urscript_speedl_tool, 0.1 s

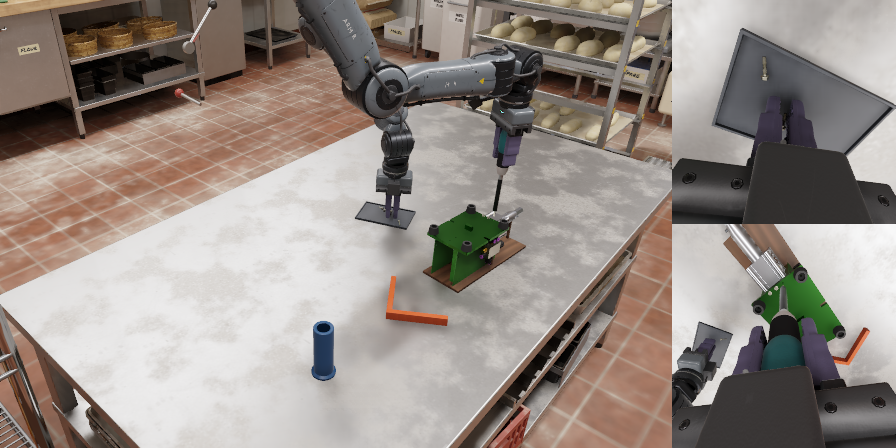R 384 574 1204, 0 100 0, 26 0 -97, 34. L 163 841 1401, 0 100 0, -99 0 11, 10. Base. Camera 1616, 1 53 85, 100 -1 0

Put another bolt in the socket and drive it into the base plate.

speedl(in_tool([0.000, 0.000, 0.000, 0.00, 0.00, 0.00]), a=5) # right
rq_move(188) # right
speedl(in_tool([0.000, 0.000, 0.000, 0.00, 0.00, 0.00]), a=5) # left
rq_move(228) # left
set_base([0.000, 0.000, 0.00])
